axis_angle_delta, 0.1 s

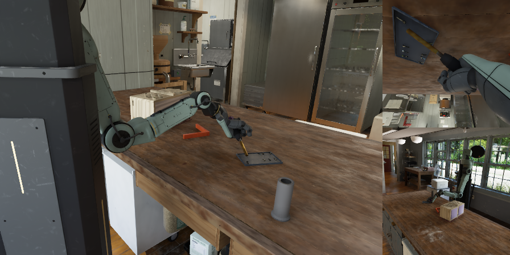R 380 -603 90, 11 -99 1, 33 2 -94, 0, tips 44 76 123, 27 49 78, 7 48 78, -13 45 70. Base. Camera -622 -312 425, 95 -3 -32, -3 -100 2

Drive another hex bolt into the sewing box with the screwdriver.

position: 0.0 0.0 -0.3; rotation: 0.99 -0.10 0.02 0.6; thumb: -0.1 0.2 -0.1; index: 0.1 0.7 -0.7; middle: 0.1 0.8 -0.6; ring: -0.1 0.5 -0.5
